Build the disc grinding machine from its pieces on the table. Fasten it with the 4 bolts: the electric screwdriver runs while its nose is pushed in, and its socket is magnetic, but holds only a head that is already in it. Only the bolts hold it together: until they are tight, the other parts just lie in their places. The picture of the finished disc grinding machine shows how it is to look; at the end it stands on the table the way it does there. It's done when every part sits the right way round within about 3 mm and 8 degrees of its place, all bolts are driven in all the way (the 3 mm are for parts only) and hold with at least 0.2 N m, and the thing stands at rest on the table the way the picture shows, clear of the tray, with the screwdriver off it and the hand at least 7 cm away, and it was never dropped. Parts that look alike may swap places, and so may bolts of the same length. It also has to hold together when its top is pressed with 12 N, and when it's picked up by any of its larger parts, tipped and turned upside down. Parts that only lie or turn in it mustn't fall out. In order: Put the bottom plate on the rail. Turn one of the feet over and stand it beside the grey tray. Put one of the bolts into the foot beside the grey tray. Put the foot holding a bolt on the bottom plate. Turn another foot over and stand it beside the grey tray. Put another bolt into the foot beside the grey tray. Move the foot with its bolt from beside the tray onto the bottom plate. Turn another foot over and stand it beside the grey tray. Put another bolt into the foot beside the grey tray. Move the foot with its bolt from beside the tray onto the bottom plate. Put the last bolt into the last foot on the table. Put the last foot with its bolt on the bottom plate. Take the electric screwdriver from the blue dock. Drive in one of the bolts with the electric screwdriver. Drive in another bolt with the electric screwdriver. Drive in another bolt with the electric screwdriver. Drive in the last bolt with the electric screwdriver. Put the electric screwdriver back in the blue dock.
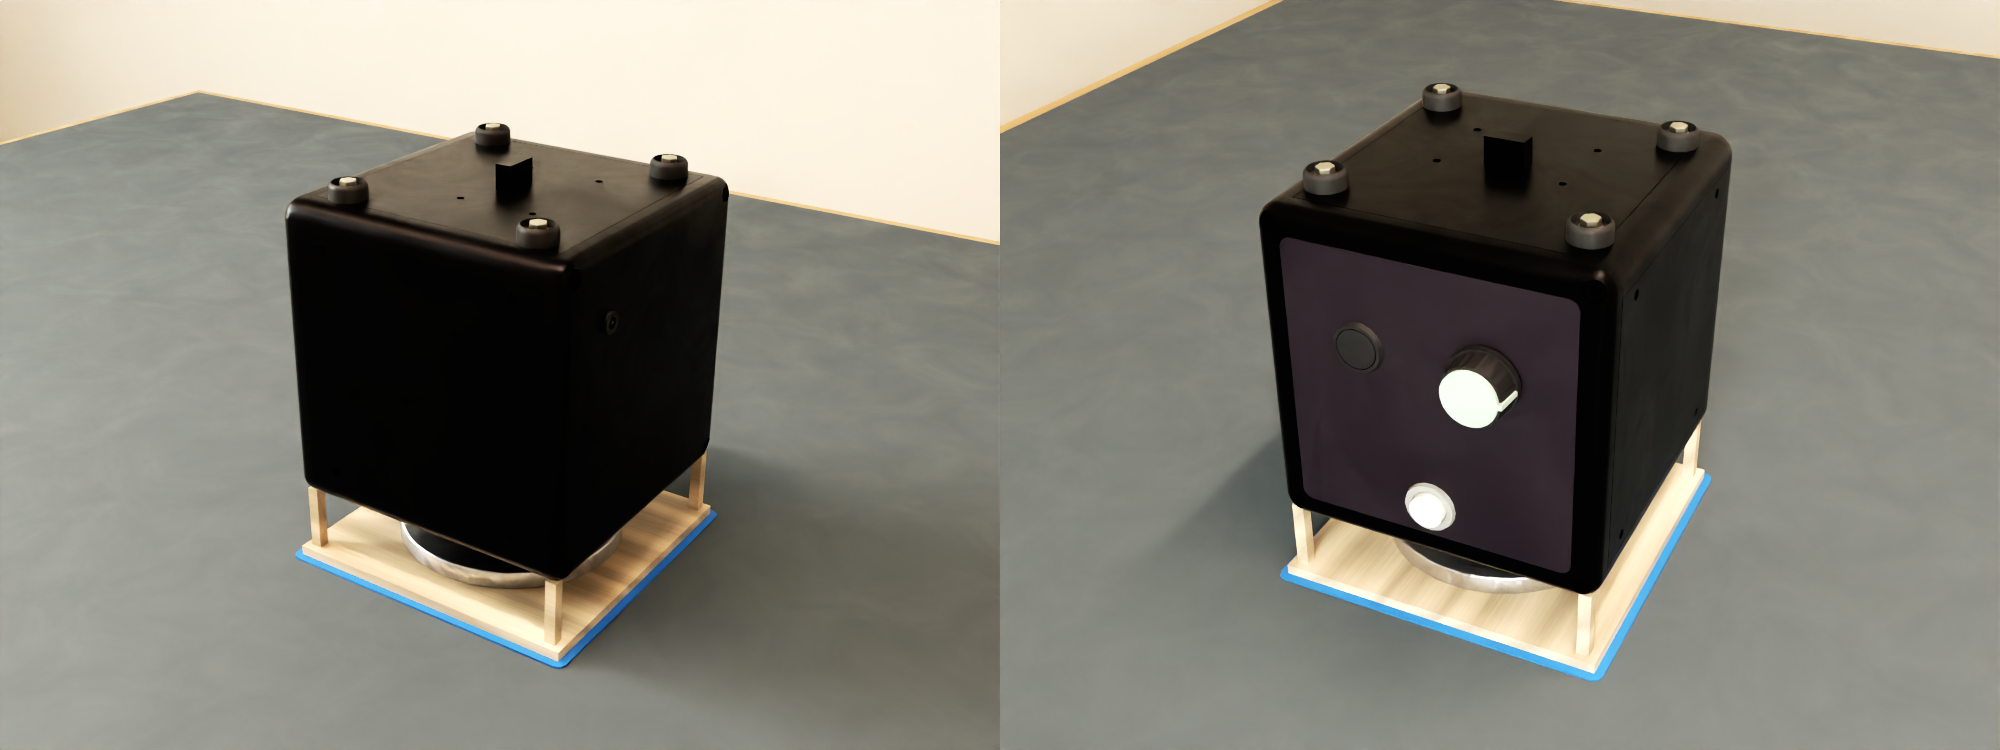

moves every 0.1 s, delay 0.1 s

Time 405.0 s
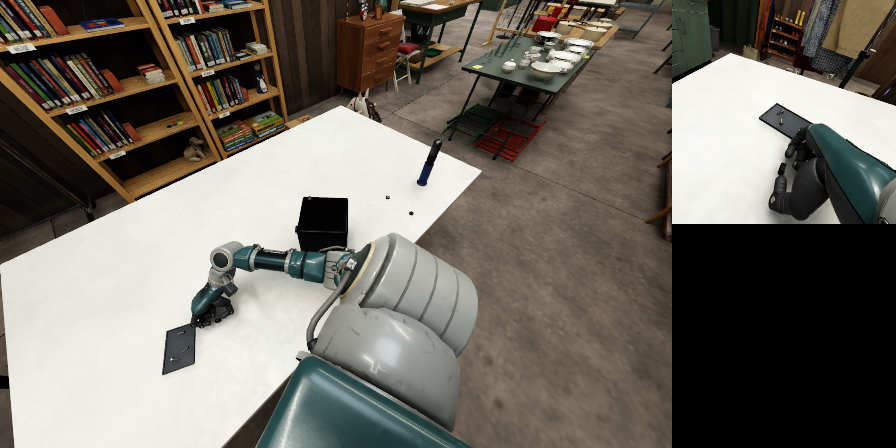C552 R413676298509595471413493450016t517525606i517569608m506543574r490540566l478539560e508625314 E436552

R501499497516501510500
R501499497517501510500
R501499498517501509500
R501499498516501509500
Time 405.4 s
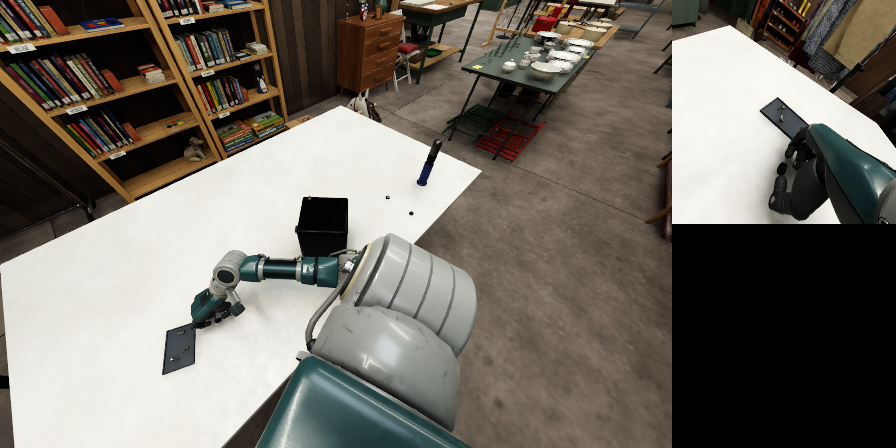C552 R413676299495600495413493451016t517525606i517569608m506543574r490540566l478539560e516627312 E436552

R502500497516501509500
R502500497517501510500
R501500497517502510500
R501500497516502509500
